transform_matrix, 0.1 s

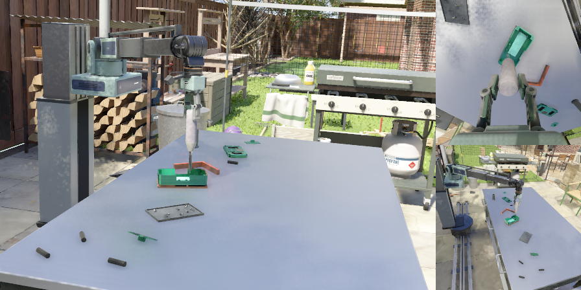R 700 -763 251, 1 0 -100, -79 61 -1, 37. Base. Camera 1152 -2443 555, -20 95 -23, 97 22 5
matrix: -0.613 -0.790 0.012 0.700 -0.790 0.613 -0.003 -0.763 -0.005 -0.012 -1.000 0.251; gripper: 0.037
base: 0.000 0.000 0.000

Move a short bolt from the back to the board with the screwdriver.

matrix: -0.612 -0.791 0.015 0.697 -0.791 0.612 0.004 -0.763 -0.012 -0.009 -1.000 0.243; gripper: 0.000
